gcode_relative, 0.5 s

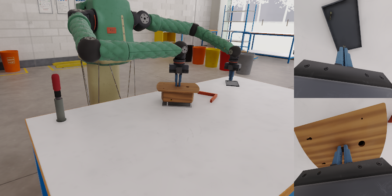R 665 140 117, 0 0 -100, 64 77 0, 8. L 609 742 53, -1 0 -100, 98 22 -1, 2. Camera 1578 -705 477, -78 53 -34, 56 83 1

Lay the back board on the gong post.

T1 G91 G1 X-0.2 Y-0.8 Z2.2 A0.0 B0.0 C0.0 S0.4
T2 G91 G1 X-0.2 Y-0.2 Z0.3 A0.0 B0.0 C0.0 S0.3
